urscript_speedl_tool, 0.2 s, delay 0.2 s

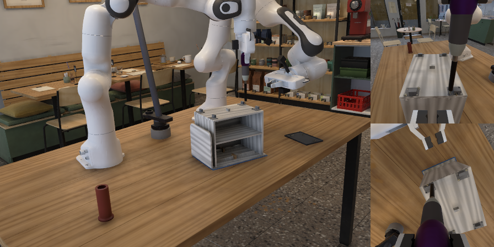R 237 196 1471, 1 100 0, 5 0 -100, 36. L 344 309 1475, -90 16 -40, -41 0 91, 9. Camera 1343, -2 30 96, 100 6 0

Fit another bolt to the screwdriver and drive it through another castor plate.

speedl(in_tool([0.005, 0.003, 0.008, 0.00, 0.00, 0.00]), a=5) # right
rq_move(170) # right
speedl(in_tool([0.000, 0.000, 0.000, 0.00, 0.00, 0.00]), a=5) # left
rq_move(224) # left
